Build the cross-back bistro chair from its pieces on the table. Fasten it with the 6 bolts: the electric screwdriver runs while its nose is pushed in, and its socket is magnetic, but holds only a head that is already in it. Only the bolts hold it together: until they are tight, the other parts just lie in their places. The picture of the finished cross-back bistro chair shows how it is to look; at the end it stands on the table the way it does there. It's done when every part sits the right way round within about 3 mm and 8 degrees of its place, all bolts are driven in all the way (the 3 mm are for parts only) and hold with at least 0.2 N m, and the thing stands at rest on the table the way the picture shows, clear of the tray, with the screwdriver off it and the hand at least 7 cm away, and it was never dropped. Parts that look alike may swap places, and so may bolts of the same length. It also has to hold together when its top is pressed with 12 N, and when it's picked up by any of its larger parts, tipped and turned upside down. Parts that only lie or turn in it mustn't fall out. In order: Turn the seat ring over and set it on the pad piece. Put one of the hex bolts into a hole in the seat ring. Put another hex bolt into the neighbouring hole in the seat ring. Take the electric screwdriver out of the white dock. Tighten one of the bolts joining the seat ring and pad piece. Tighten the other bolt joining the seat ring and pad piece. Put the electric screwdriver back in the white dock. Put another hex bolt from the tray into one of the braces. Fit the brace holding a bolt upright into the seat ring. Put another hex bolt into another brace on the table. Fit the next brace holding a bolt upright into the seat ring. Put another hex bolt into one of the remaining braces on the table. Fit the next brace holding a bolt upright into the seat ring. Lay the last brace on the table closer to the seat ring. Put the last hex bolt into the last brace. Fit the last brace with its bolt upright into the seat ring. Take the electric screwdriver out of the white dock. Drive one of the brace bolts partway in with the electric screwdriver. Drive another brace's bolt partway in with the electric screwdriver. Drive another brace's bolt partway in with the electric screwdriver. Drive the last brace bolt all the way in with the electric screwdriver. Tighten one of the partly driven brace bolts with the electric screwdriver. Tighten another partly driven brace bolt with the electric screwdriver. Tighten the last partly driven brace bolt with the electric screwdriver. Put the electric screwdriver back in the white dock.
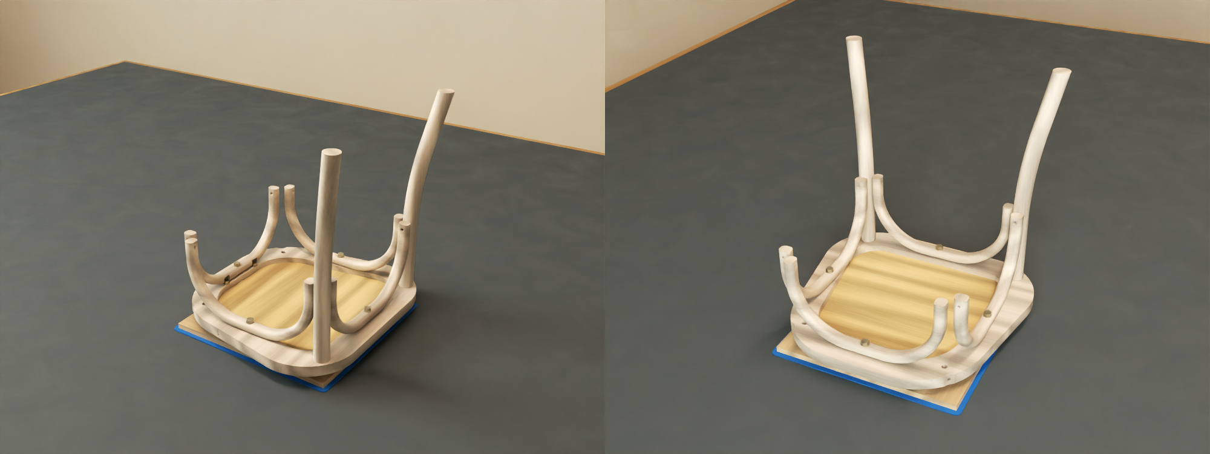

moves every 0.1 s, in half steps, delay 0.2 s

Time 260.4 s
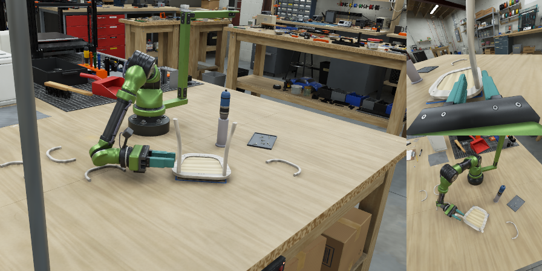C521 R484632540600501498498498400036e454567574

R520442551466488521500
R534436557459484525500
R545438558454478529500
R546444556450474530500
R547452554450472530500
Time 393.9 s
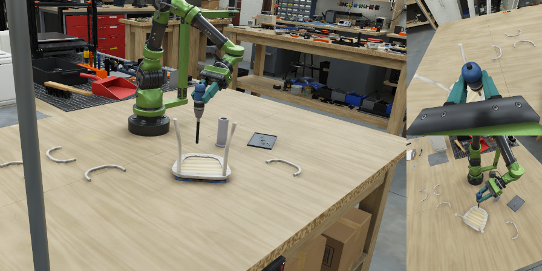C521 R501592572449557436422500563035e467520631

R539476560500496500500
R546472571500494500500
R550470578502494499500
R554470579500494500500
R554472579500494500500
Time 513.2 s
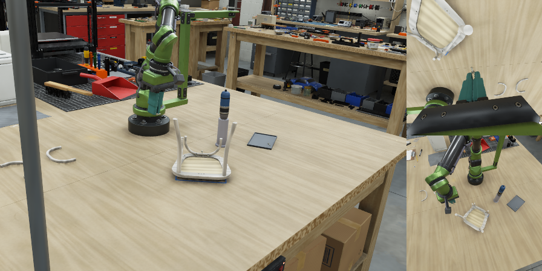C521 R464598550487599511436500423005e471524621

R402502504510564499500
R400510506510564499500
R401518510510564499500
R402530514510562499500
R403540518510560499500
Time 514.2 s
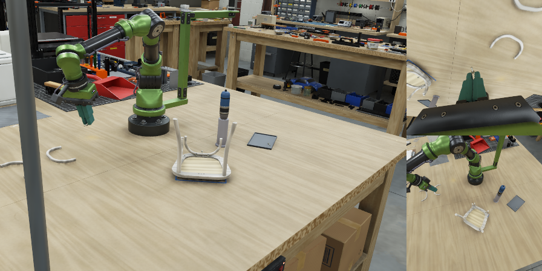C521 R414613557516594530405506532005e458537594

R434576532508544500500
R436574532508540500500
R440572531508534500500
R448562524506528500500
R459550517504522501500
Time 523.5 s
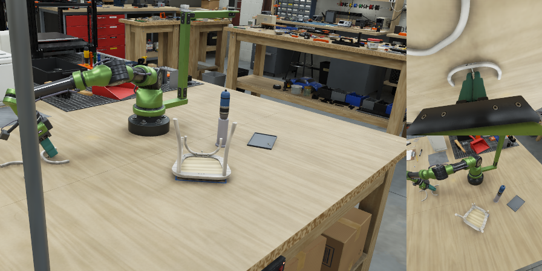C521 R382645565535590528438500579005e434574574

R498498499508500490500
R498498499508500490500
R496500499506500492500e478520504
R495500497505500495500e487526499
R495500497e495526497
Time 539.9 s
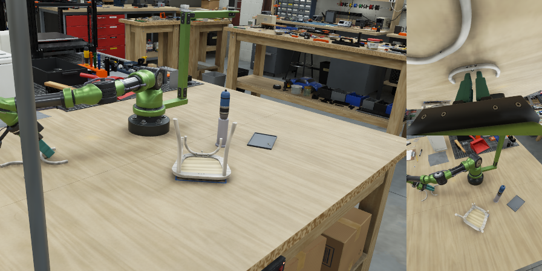C521 R380645564546580537438500579013e424591574

R494474531480458487540
R492476531477450483540
R491478529477446483540
R491482527477444485540
R492484525476444486540e519470501
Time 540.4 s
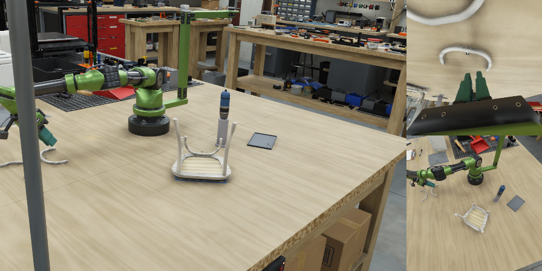C521 R379637572543581539416520550013e427580574

R492486525476444486540
R491488527478442487533
R490490525478442489500
R491492521477442492500
R493494520477442492500
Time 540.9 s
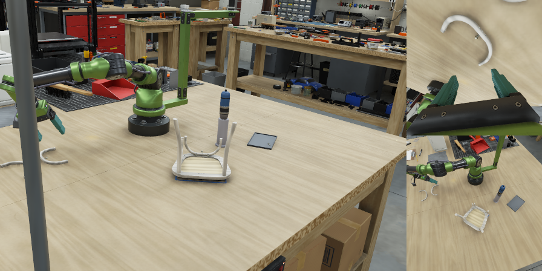C521 R377634578533585541407536500076e432570575

R494496522480442493500
R494496522480442495500
R498498517479442497500
R503502505479440499500
R509504494481440499500
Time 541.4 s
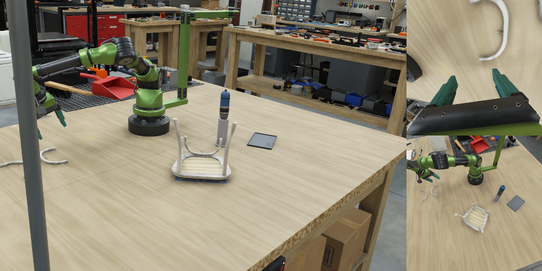C521 R375632585515593535429535439080e439558579

R510502485482440501500
R511498478481442505500
R510496475481442507500
R511496472481440507500
R513494472482440511500
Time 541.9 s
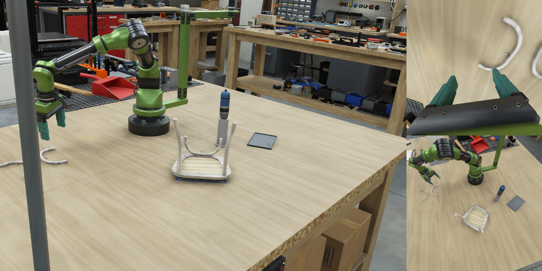C521 R378632582497598520474519405080e447545586

R513492472483442513500
R515490469483442515500
R514488467484444517500
R517494464484446517500
R515506469486452516500
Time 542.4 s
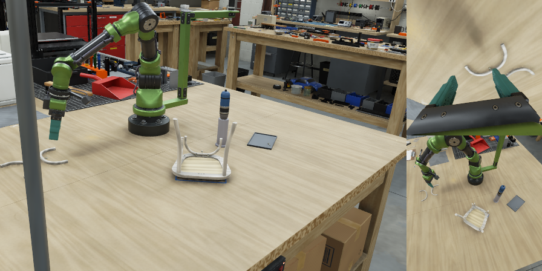C521 R381630573481598497529503404080e453533599

R511522478490464515500
R507532488492476510500
R503534495497488505500
R500528500
R500516500
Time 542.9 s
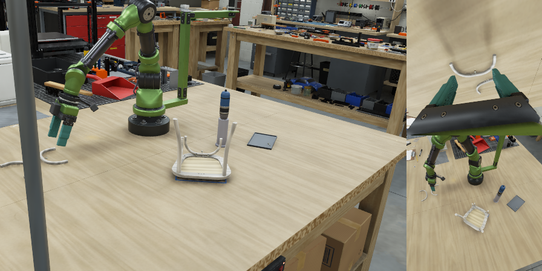C521 R385635567472594479560500420080e450527608

hold
hold
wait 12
R500506500
R501516502
R499526502
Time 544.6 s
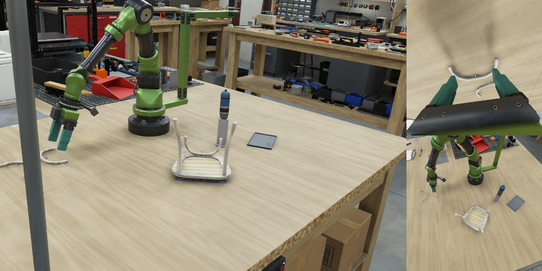C521 R384638567472594479561500420080e447528606

R498530499
R498528499
R499524498
R500516500e495508489
R500510500
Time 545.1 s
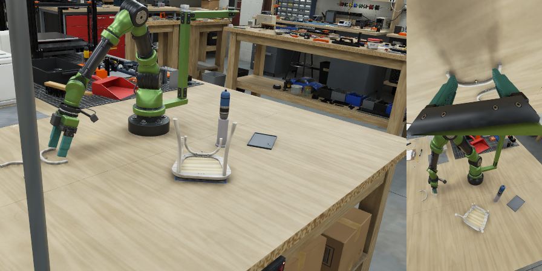C521 R384644567472594479561500421080e443530603

R500506500500500500514
hold
hold
hold
hold
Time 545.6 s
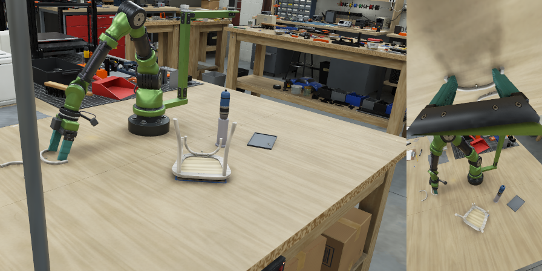C521 R384647567472594479561500421080e442532602

hold
hold
hold
hold
hold
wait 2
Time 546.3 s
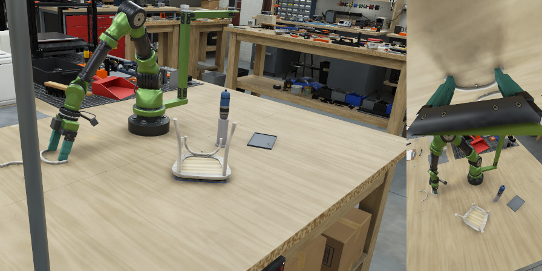C521 R384647567472594479561500420090e442532602

hold
hold
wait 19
R500486500
R500466500
R503446497493502498500
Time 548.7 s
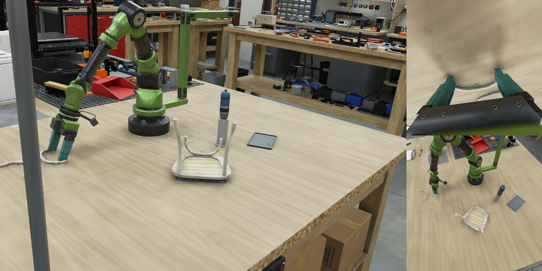C521 R384647567472594479561500420090e442532602

R507428496486504493500
R515416494482504486500
R523408492476506481500
R527404493473508476500
R532402496473508468500
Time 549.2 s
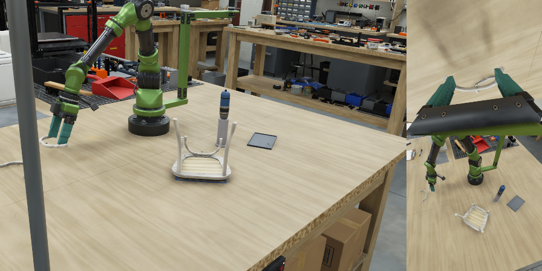C521 R386631566477593471559490420090e447524613

R544406492475506461500
R559412488478506456500
R577426488483506451500
R594446489488504447500
R605466490495502441500
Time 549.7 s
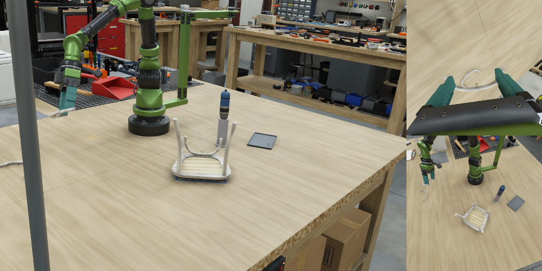C521 R397605564502587450544454423091e447517637

R611482491500502438500
R612492493508500438500
R611496495517496440500
R611496495524494442500
R611494495529492445500
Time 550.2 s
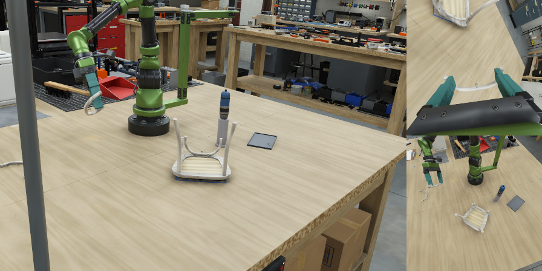C521 R425596562544572447510437423090e447517641

R611496495534488449500
R609498496537488453500
R607496498541486458500
R603492499540486464500e525516448
R601494500538486471500
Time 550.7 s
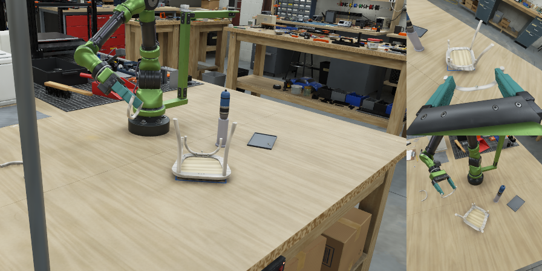C521 R455595561580553470490462408091e450519626

R601496498536486478500
R601498498527490485500
R602496495514494490500
R604500493
R606504492500500500500
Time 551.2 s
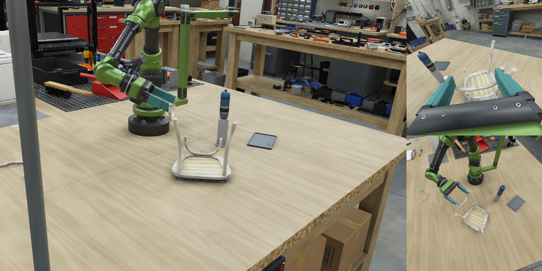C521 R483594560593537497497498400091e458523616

R605506490
R603506489
R598516488
R592530490
R578550491
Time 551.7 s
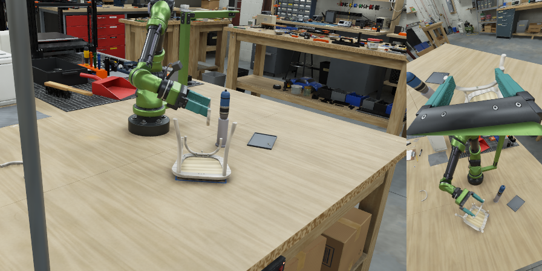C521 R512595558594535499499500400091e467524617

R558568493
R536582496
R518588497
R497580497
R481562499500500500500e516536460
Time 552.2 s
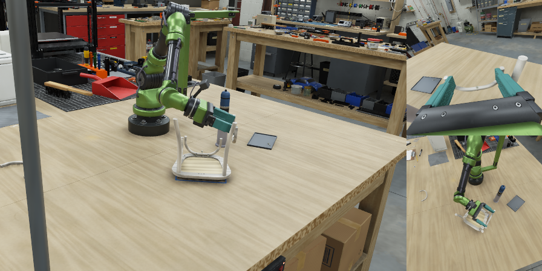C521 R531607557594535499499500400091e479532609

R475546498
R477534500
R485520500
hold
hold
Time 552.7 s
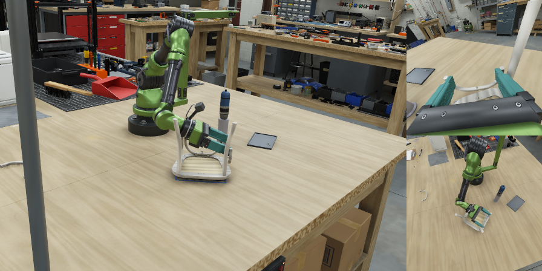C521 R528625556594535499499500400091e483541599

hold
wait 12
R496502501
R490506503
R486508504
R488506503
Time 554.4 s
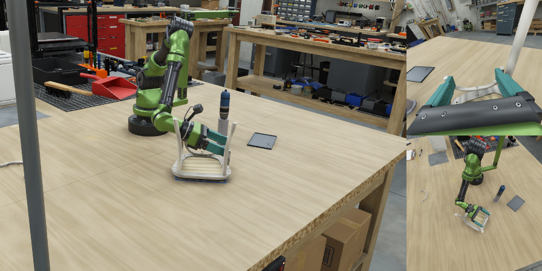C521 R527626556594535499499500400091e482541599

R492504502
R494506500
R496506499
hold
hold
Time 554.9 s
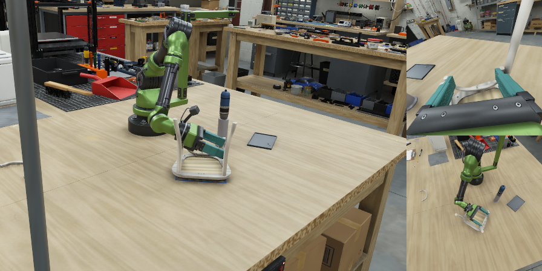C521 R524628557594535499499500400091e481542597

hold
hold
hold
hold
hold
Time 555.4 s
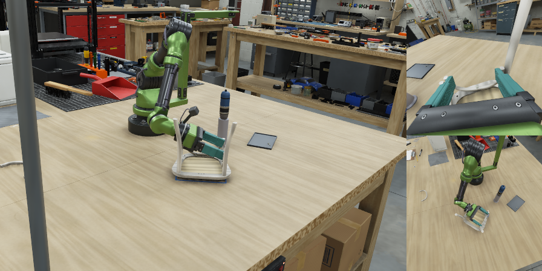C521 R524629557594535499499500400091e481542597

hold
hold
R502502499
R504504499
R504506499
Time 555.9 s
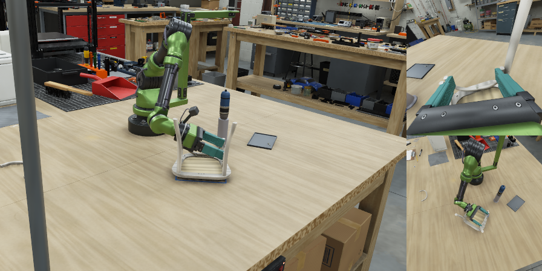C521 R524629557594535499499500400091e481542597

R502508499
R500506500
R501506502
R500504500
hold
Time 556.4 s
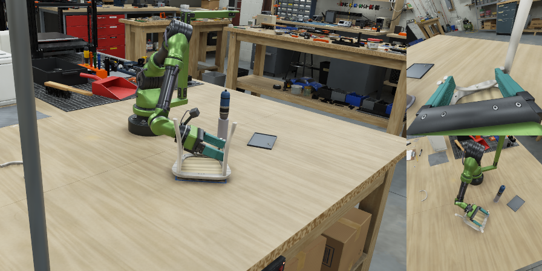C521 R525630557594535499498500400091e482543596

hold
hold
hold
hold
hold
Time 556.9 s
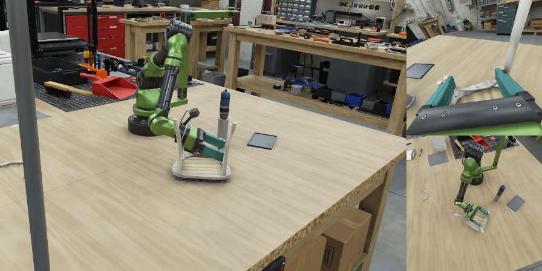C521 R525630557594535499499500400091e482543596

hold
hold
hold
hold
hold
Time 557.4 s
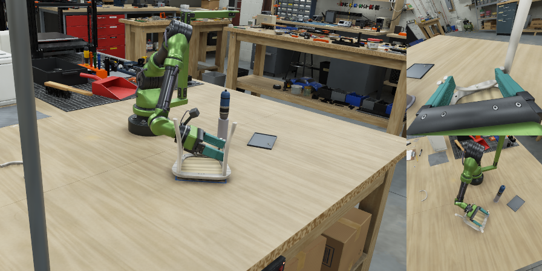C521 R525630557594535499499500400091e482543596

hold
hold
hold
R500504500501500502491
hold
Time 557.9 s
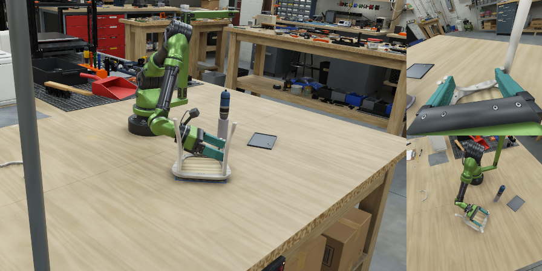C521 R525630556594535499499500400091e482543596

hold
R500504500498500501500
hold
hold
hold
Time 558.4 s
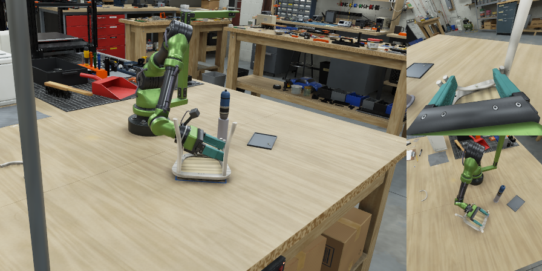C521 R525630556594535499499500400082e482543596

hold
hold
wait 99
R492490500
R481474499498500501460
R464456495489500505460
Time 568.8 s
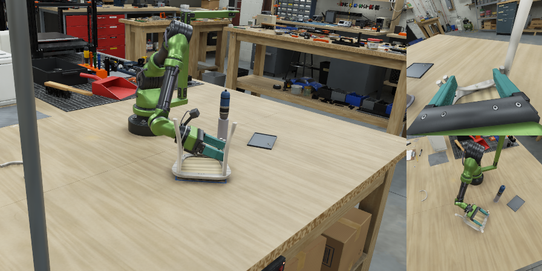C521 R525630556594535499499500400082e482543596

R448444493478500510460
R438436492466498513460
R431432491459496517465
R425432489454494523500
R421436490451492526500
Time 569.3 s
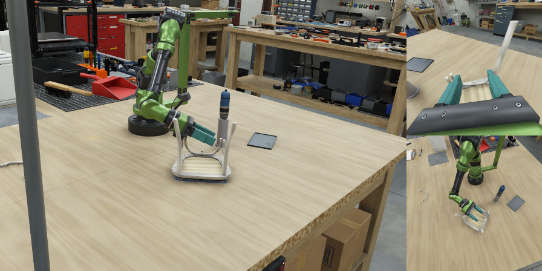C521 R513618555591540493499484401051e474533605

R415444492450488530500
R409452493451486534500
R405462492452484536500
R404470490455482539500
R404480489457480540500
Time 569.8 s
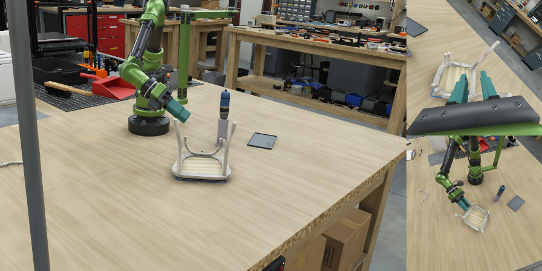C521 R491601553580556478518443419030e461520624

R404490489459476542500
R402498489464472545500
R402504489467470546500
R400508490471468545500
R400508491475466546500
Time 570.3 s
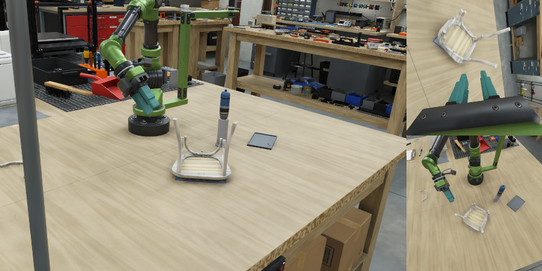C521 R464597550560573467557432454030e453518633

R398504492479462547500
R398500490484460548500
R398500490489458544500
R396504491493456543500
R394514489497454542500
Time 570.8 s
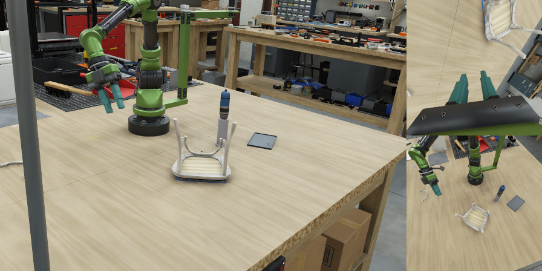C521 R436598548537586465591459494030e453519629

R394524489502454539500
R397536493505454534500
R402544497508454529500
R410552495511456524500
R415560492512458522500e467548432
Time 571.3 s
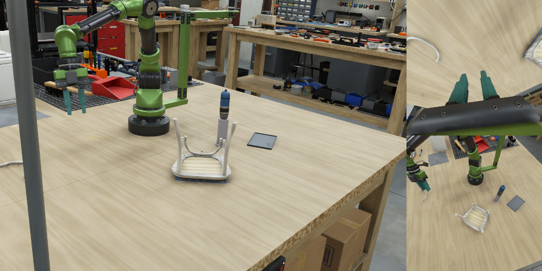C521 R410602545518595475594491531030e450525612

R422566494513460517500
R427570499512462515500e469556440
R434572501511468511500e479564437
R442570499510472508500e483572436
R457566495507478504500e485566450
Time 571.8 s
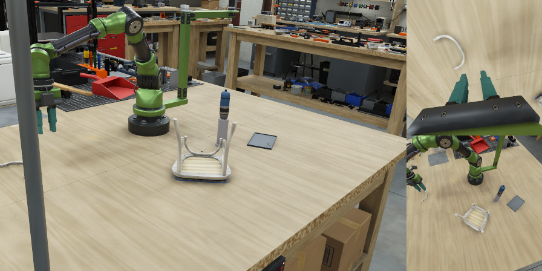C521 R384619545504600492572502569030e440538594

R476562494505486503500e492554463
R489550497503494503500
R496536499
R500520500
R500508500
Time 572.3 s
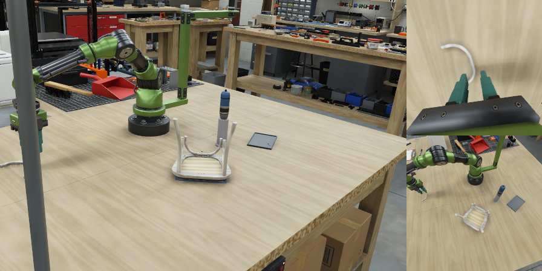C521 R374637544501600500559500581030e436554582

hold
hold
hold
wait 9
R500506500
R498518501
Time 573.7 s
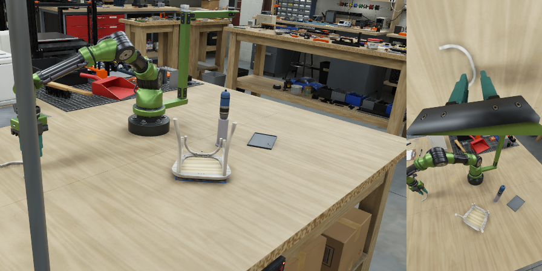C521 R374639544501600499559500581030e436555582

R498528501e499518490
R501532502
R501528502
R501522502
R500514500
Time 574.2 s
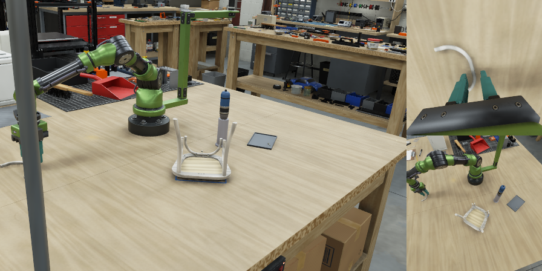C521 R374645544501600499559500581030e436558580

R499508498
hold
hold
R500500500502500499470
hold
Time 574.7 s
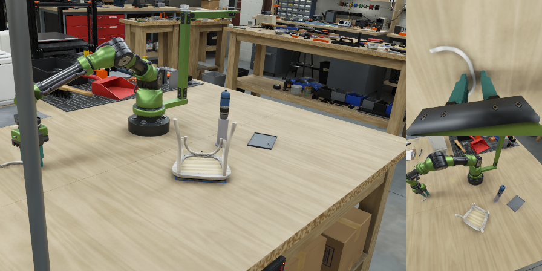C521 R373648544501600499559500581030e435559579

R500500500500500500500
hold
hold
hold
hold
